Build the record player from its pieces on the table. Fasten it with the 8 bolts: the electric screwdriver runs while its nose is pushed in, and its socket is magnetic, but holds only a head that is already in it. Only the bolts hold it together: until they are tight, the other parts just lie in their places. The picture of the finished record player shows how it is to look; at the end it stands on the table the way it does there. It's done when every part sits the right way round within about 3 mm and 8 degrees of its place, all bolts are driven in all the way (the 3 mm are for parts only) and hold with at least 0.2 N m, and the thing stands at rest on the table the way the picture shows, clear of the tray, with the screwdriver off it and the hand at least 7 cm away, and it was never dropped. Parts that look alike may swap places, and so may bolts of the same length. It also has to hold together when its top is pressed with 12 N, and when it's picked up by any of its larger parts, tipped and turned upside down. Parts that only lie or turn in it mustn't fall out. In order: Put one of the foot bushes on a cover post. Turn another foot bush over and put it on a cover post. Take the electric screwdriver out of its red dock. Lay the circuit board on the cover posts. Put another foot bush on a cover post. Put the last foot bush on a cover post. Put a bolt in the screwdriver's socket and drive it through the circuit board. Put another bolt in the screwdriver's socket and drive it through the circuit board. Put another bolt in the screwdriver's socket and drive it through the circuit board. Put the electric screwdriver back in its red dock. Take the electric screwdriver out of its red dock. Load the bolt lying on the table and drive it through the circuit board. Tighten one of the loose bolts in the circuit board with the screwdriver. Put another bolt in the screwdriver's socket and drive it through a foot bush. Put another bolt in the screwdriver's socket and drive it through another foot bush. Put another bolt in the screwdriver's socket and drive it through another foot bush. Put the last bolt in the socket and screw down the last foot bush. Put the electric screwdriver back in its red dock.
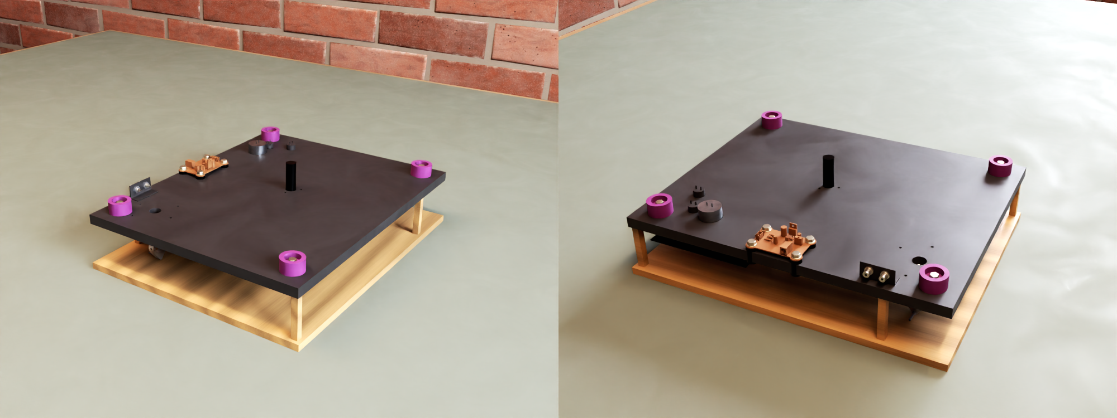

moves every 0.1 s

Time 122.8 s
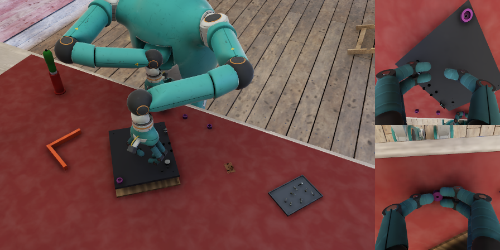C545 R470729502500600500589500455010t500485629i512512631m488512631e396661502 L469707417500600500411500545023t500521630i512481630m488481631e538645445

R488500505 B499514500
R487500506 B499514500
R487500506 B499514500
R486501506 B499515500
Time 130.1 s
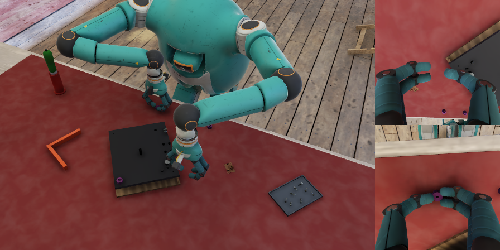C545 R471729502500600500589500455010t500485630i512512631m488512631e397658507 L500707403500600500411500545023t500521630i512481630m488481631e568645432

Rt500502499
hold
L499499502501500501500t500501500i500499500m500498500
R500497500 L497496510503500507500
R499492499500500499500 L495492520506500513500
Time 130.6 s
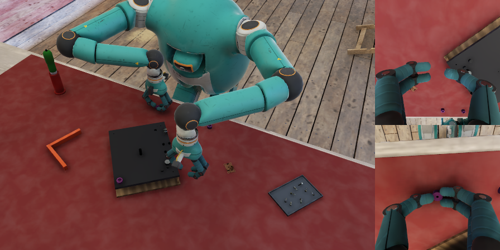C545 R470729502500600500589500455010t500485630i512512631m488512631e397658507 L499706405496600502411495545024t500521629i512480630m488480631e570645432

R497485493498500496500 L494487529510500520500
R495479486496500492500 L492484536513500525500
R490475475493500485500 L490484539514500526500
R485474465490500478500 L490485540514500527500
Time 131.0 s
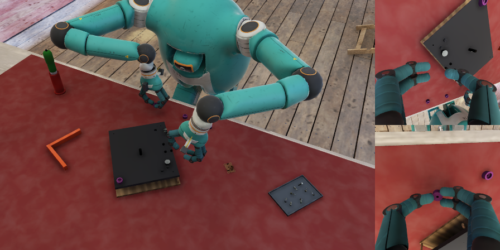C545 R468720495513599494588485455010t500485630i512512631m488512631e389653517 L495700420463591519419459541025t500521630i512480630m488479631e586647436

R482475461488500475500 L490486540514500528500
R483476461487500475500 L491486540514500528500
R485476464486500474500 L491486539514501528500e528510515
R488475469485500472500 L490486539514501527500
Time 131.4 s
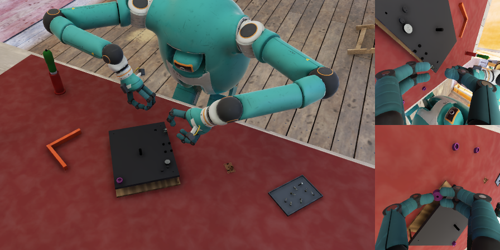C545 R462708478549584476575445462010t500485630i512512631m488512631e377653541 L490693438431563535444422529025t500521630i512480630m488479631e601651442

R493474477485500471500 L488487540514500527500
R498474485486500472500 L487489540515500528500
R503473493486500472500 L487489540514500528500
R508474499485500471500 L486489538513500525500
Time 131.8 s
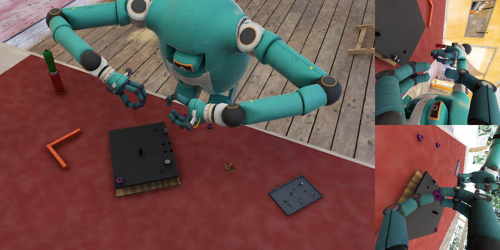C545 R461695470578549461543413477010t500485630i512512631m488511631e374662555 L484686456413522544480402510025t500521630i512480630m488479631e607665447

R511475503485500471500 L485490530510500518500
R514477504486500473500 L484493520506500512500
R517482501489500478500 L487497512503500506500
R519487499493499485500t500503499i500497499 L491499506
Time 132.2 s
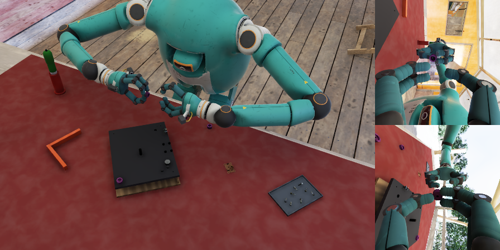C545 R466685470589508454507400496009t500485630i512512631m488511631e378684562 L478683466411500545500400500025t500521630i512480630m488479631e604679448

R517493497496499492500 L495500503
R512498497
Rm500498499
Ri500498499
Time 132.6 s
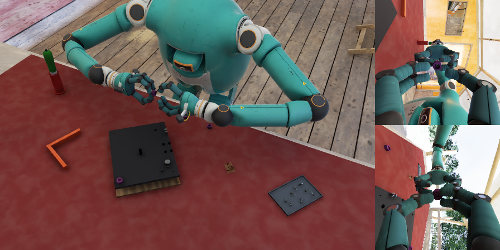C545 R471683469589500455500400500009t500485630i512512631m488511631e380690559 L476683467411500545500400500025t500521630i512480630m488479631e603680447

hold
R501500500
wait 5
Rt500503498
hold
hold
L499500501
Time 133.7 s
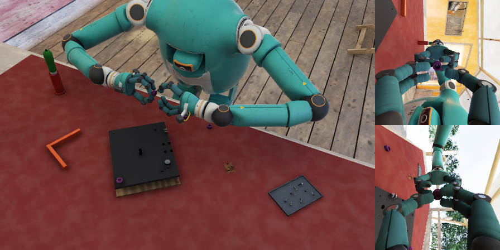C545 R472683469589500455500400500009t500485630i512512631m488511631e380690559 L476683467411500545500400500025t500521630i512480630m488479631e603680447

L494500504499501499500
L490500506499502499500e489495491
L491499505
L493500503
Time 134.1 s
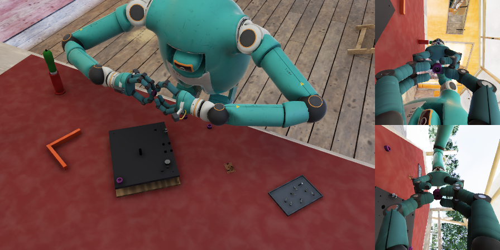C545 R472683469589500455500400500009t500485630i512512631m488511631e380690559 L473683469412501547499400501025t500521630i512480630m488479631e600679445

L495500503
L496500503
hold
L499500500
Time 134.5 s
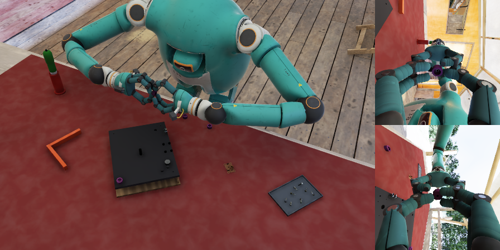C545 R472683469589500455500400500009t500485630i512512631m488511631e380690559 L471683470412501547499400501025t500521630i512480630m488479631e598679444

Lt500498500i500501501m500502500
Lt500494500i500504500m500505500
Li500505500
Li500505500m500505500
Lt500502500i500505500m500505500
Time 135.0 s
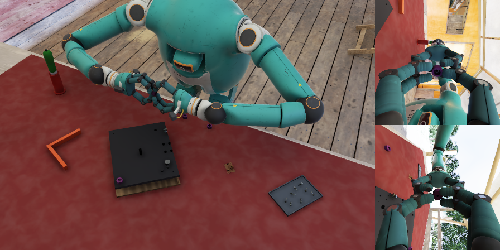C545 R472683469589500455500400500009t500485630i512512631m488511631e380690559 L471683470412501547499400501016t500517630i512484630m488484631e598679444

Li500505500m500505500
Li500505500m500505500
Lt500498499i500500499m500500499
Lt500497499i500500499m500500499
Lt500496499i500501499m500501499
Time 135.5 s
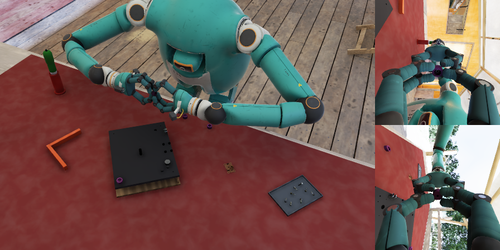C545 R472683469589500455500400500009t500485630i512512631m488511631e380690559 L471683470412501547499400501013t500517629i512487630m488488630e598679444

Rm500499500
Li500503499
hold
Rm500498499
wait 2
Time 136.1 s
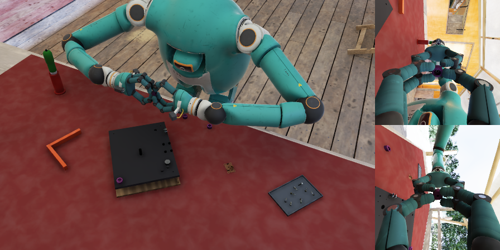C545 R472683469589500455500400500009t500485630i512512631m488512631e380690559 L471683470412501547499400501012t500516629i512487630m488488630e598679444

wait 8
Lm500502499
hold
hold
hold
hold
hold
Rt500501500i500499500m500499500
Rt500499500i500501500m500501500
Rt500498500i500502500m500502500
Rt500496500i500504500m500504500
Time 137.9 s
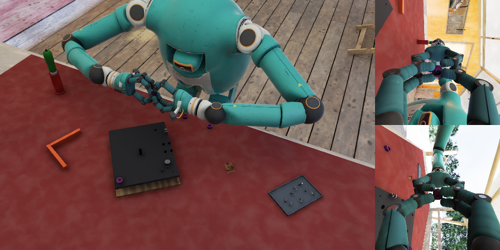C545 R472683469589500455500400500011t500485630i512512631m488512631e380690559 L471683470412501547499400501011t500516629i512487630m488489630e598679444

Rt500494500i500507500m500507500
Rt500496500
hold
hold
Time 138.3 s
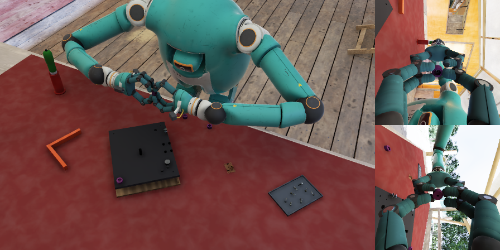C545 R472683469589500455500400500022t500480630i512519631m488519631e380690559 L471683470412501547499400501011t500516629i512487630m488489630e598679444

hold
hold
R497500501
R494500503
R490500505e501505511
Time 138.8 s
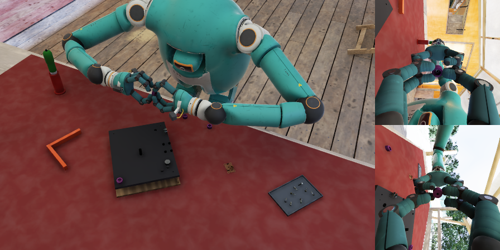C545 R470683470589500455500400500023t500479630i512519631m488519631e380690560 L471683470412501547499400501011t500516629i512487630m488489630e598679444

R487500507
R479500507503500505500e495490515 L505500498
R470500506506500512500 L510500494500500499500
R465501503509500519500 L507504491497500493500
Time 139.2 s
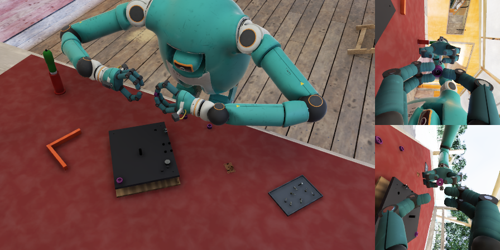C545 R459683473588514455513401494023t500479630i512519631m488519631e378685567 L474683468412504547497400501011t500516629i512487630m488489630e600678445

R463500498512500525500 L499508488493501486500
R465499496513500525500 L489511488490501481500
R469499496512500523500 L481512491488500478500e470454480
R470500496512500523500 L476512493487500477500e461458481
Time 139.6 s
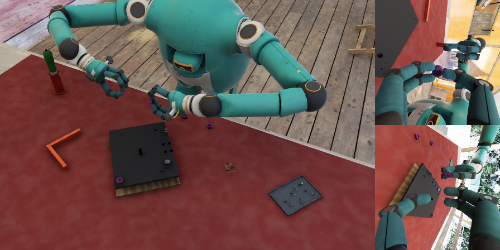C545 R444684472576553462547415476023t500479630i512519631m488519631e373662565 L468689464418536545468407517011t500516629i512488630m488489630e592660438

R466500496513500526500 L472513493486500474500e449458482
R463500496514500528500 L469514491485499471500
R460500499514500528500 L467515490484499470500
R457499505514500528500 L466514490484499470500
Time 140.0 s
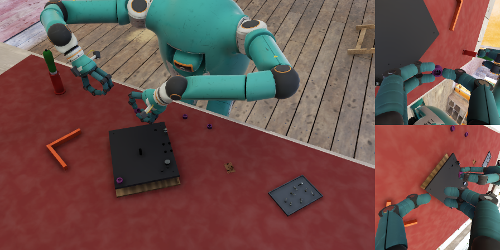C545 R426685471547585476576448461023t500479630i512519631m488519631e374652555 L455697460443575532434434536011t500516629i512488630m488489630e566642432

R455498512513500526500 L466515492484499471500
R455496518511500523500e502482498 L466517493483500471500
R456495523510500519500 L465518493483500470500
R458496527508500516500e500483517 L467518494485500473500
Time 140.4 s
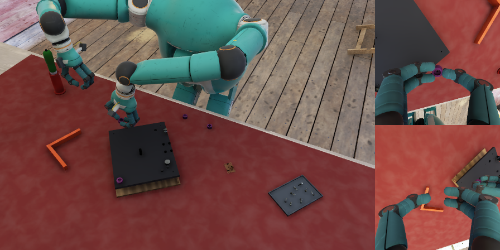C545 R405683480517598492587481455023t500479630i512519631m488519631e375644554 L441705455482598510414479546011t500516629i512488630m488489630e529632439

R460497530506500512500 L474523497489500478500
R462493533505500510500 L482523498492500485500
R464492536504500508500 L492519500496500493500
R466492538503500505500 L498513500
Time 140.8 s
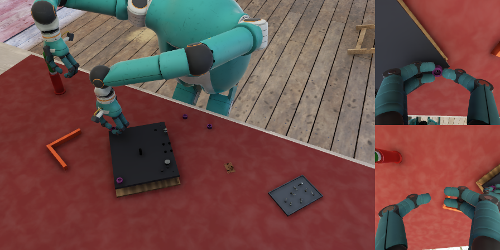C545 R388680496503600498589497454023t500479630i512519631m488519631e375639567 L435713454501600500412501547011t500516629i512488630m488489630e507637451

R468491539502500503500 L500506500i500502500
R469491539501500502500 L500502501500500501500
R470491540e514486540
R471490541501500501500
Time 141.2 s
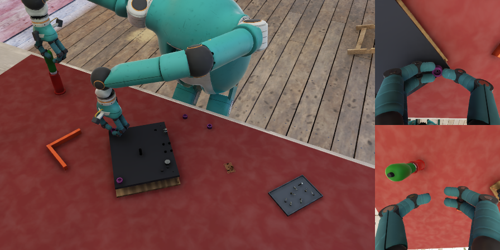C545 R374677514501600500589499454023t500479630i512519631m488519631e379631585 L435715454500600500412500547011t500516629i512488631m488489630e507638451

R471490541
R472490538
R477493532e513492522
R483495522
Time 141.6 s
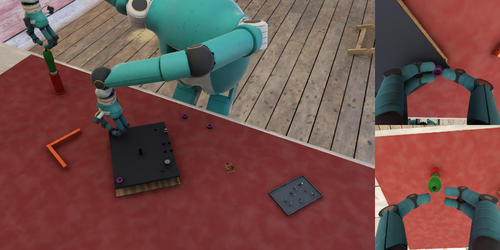C545 R364673529500600500589499454023t500479630i512519631m488519631e387626599 L435714454500600500412500547011t500516629i512488631m488489630e508638451

R491498510
Li500502499
R500500500
hold
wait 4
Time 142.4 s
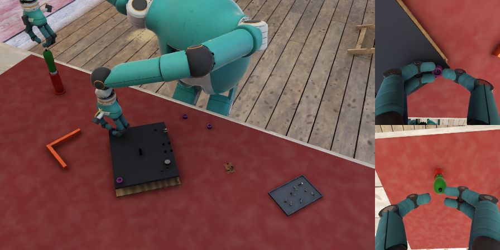C545 R362672531500600500589500454023t500479630i512519631m488519631e388625600 L435714454500600500412500547011t500516629i512488631m488489630e508638451

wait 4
Rt500494506i500506505m500506505
Rt500479515i500523515m500523515
Rt500461517i500542516m500542516
Rt500457510i500546509m500547509
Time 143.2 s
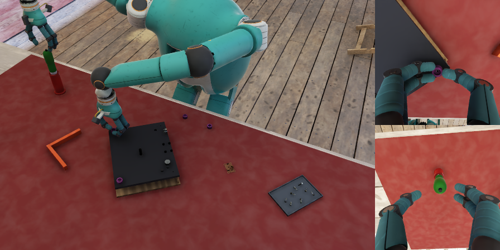C545 R362672531500600500589500454082t500451647i512550648m488550648e388625600 L435714454500600500412500547011t500516629i512488631m488489630e508638451

Ri500532501
Rt500482498i500516498m500516498
Li500502498
hold
